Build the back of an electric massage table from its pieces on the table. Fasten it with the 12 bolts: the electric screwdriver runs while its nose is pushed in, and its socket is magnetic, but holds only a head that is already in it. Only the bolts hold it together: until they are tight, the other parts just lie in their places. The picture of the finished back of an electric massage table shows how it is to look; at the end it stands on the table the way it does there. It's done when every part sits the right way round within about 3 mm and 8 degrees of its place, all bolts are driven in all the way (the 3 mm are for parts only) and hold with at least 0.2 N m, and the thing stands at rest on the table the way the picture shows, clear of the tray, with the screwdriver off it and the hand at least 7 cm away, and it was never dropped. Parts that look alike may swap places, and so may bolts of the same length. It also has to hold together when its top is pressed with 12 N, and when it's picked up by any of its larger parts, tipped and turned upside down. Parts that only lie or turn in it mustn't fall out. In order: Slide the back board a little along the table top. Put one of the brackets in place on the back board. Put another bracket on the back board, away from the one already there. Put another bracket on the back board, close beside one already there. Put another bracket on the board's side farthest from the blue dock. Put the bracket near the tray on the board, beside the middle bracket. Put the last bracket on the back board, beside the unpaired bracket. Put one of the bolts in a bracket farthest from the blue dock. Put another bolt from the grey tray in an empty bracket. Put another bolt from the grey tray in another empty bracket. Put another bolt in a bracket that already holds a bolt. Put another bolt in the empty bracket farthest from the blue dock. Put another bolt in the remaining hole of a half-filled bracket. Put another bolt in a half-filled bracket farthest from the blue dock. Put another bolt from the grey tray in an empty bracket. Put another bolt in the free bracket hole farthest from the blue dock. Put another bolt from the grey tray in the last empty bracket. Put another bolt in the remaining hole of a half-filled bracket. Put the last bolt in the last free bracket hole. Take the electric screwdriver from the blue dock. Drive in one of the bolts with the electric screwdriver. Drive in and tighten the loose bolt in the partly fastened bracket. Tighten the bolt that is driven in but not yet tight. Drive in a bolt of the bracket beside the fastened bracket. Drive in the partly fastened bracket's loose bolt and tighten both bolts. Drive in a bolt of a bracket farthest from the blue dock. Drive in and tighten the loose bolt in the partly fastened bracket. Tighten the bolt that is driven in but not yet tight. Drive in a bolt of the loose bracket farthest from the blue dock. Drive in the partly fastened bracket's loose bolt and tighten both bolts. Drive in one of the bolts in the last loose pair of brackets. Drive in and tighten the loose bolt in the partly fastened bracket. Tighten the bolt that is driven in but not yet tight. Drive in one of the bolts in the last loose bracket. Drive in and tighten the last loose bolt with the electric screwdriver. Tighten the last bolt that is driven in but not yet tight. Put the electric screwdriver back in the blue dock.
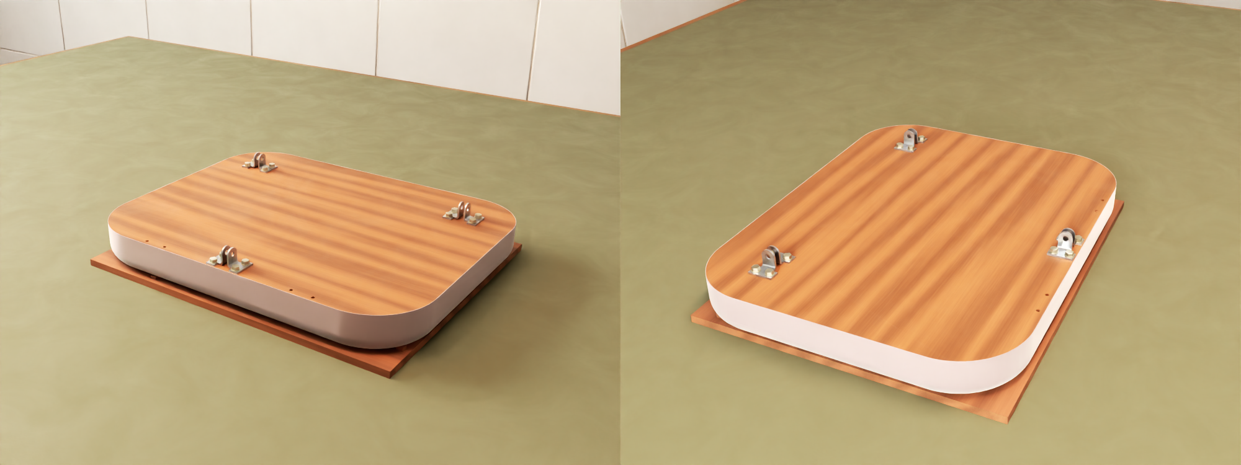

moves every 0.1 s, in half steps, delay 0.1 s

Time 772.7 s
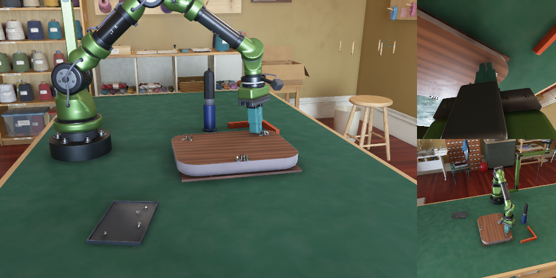C518 R534581516507600494565500576005e464485508

hold
hold
hold
hold
hold
